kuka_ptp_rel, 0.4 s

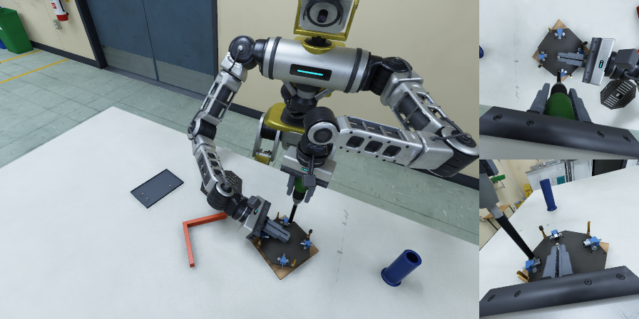R joints 34 21 -47 79 -81 53 -71, 465 45 36, 5 93 -38, 100 -5 1, 2. L joints 83 24 -77 102 -95 100 67, 414 53 165, 1 0 -100, -17 -99 0, 36. Torso joints 360. Base. Camera 856 24 658, -70 -21 -68, -32 95 4

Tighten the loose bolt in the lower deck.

R: GRIP(5.1)
L: PTP_REL {A1 -0.41, A2 -0.04, A3 -0.35, A4 0.01, A5 -0.47, A6 -0.43, A7 0.01}
L: GRIP(26.5)
